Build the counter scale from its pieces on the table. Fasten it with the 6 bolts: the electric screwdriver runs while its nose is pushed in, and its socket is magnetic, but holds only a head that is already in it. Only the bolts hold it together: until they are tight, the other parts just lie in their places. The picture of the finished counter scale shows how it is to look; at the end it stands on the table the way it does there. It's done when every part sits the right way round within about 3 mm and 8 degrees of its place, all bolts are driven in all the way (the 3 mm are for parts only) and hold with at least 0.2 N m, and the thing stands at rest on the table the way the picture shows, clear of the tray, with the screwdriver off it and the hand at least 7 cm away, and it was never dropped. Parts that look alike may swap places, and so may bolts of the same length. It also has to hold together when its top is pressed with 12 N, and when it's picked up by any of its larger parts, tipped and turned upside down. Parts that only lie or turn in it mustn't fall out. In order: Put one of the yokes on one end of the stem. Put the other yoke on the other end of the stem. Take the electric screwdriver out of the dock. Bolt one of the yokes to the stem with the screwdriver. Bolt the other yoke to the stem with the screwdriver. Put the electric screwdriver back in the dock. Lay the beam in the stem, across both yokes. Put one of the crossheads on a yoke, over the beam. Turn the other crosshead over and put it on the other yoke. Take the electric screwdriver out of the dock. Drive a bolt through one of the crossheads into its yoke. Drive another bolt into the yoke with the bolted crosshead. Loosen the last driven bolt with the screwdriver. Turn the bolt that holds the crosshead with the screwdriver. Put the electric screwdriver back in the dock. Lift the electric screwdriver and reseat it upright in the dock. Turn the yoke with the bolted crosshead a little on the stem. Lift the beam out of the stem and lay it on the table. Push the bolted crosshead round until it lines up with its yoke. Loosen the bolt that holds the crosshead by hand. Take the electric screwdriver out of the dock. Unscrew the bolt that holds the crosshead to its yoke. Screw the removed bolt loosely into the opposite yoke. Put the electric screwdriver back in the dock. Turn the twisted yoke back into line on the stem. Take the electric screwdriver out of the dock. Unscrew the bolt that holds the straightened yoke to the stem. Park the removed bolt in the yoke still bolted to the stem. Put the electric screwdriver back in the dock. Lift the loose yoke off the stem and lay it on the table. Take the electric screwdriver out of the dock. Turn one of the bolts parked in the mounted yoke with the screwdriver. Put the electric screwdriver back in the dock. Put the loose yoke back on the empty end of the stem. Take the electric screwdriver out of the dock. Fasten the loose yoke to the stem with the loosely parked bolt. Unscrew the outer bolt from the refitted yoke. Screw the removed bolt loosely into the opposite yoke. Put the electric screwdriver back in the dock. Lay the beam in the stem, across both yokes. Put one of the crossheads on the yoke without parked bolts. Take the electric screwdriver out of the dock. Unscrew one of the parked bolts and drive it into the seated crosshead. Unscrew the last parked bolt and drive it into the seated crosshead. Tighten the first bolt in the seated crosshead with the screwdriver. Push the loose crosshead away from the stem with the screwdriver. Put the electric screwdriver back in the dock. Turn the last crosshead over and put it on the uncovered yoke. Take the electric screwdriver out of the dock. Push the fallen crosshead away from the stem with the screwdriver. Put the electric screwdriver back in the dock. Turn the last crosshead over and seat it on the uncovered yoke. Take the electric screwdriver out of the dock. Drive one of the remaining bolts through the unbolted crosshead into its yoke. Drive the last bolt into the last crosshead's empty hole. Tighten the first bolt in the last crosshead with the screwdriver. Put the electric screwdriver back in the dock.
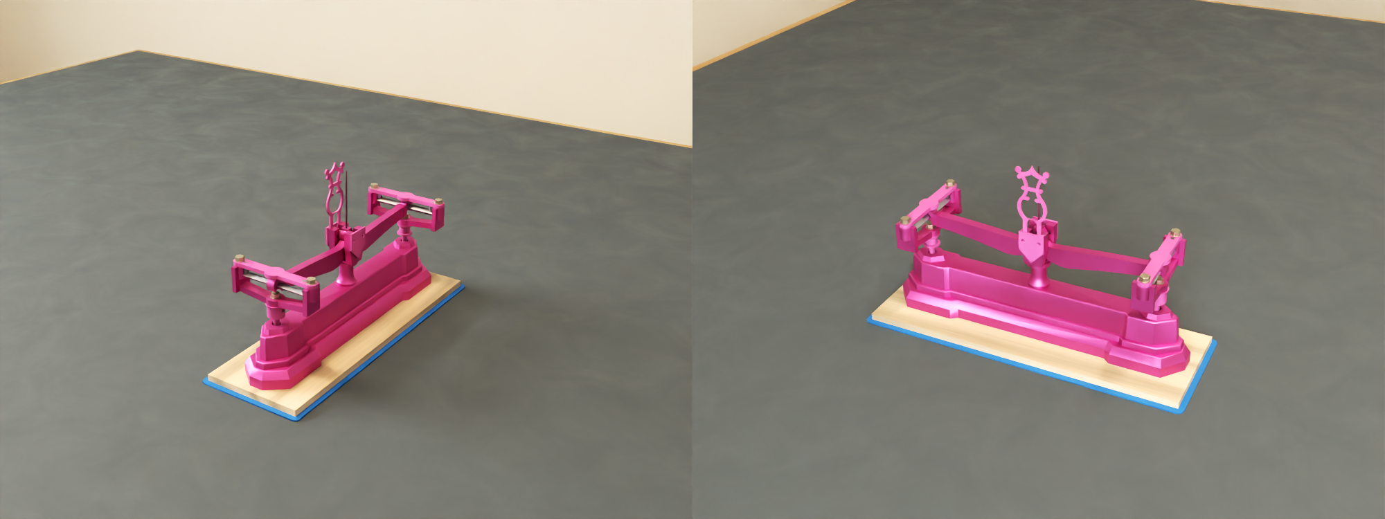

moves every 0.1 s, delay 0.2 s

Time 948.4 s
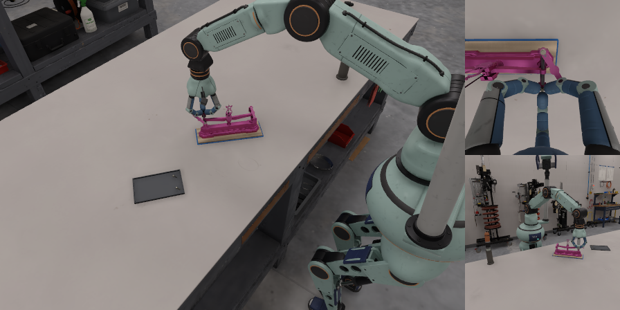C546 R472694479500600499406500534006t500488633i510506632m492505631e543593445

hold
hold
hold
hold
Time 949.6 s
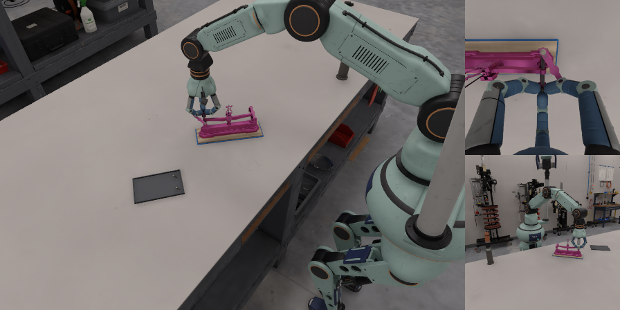C546 R472694479500600499406500534006t500488633i510506632m492504631e543593445

hold
hold
hold
hold
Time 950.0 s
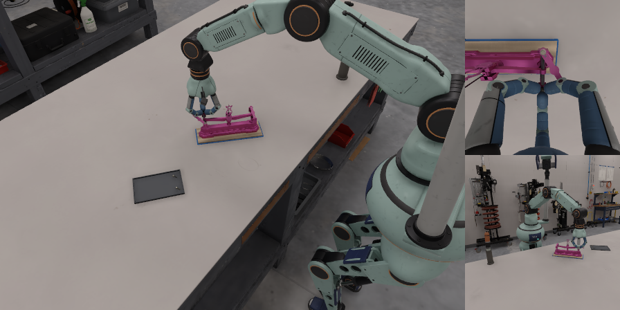C546 R472694479500600499406500534006t500488633i510506632m492504631e543593445

hold
hold
hold
hold
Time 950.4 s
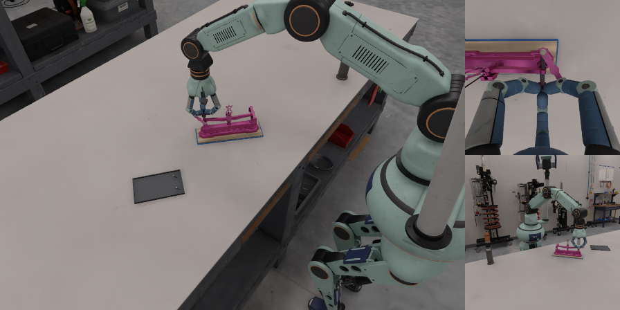C546 R472694479500600499406500534006t500488633i510506632m492504631e543593445

hold
hold
hold
hold
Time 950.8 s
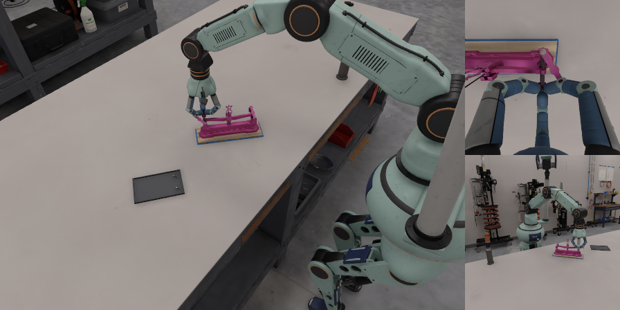C546 R472694479500600499406500534006t500488633i510506632m492504631e543593445

hold
hold
hold
hold
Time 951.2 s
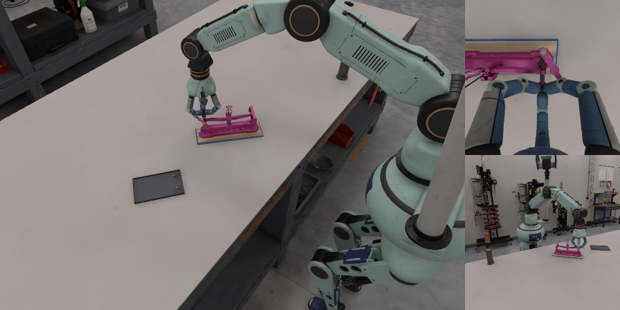C546 R472694479500600499406500534006t500488633i510506632m492504631e543593445

hold
hold
hold
hold
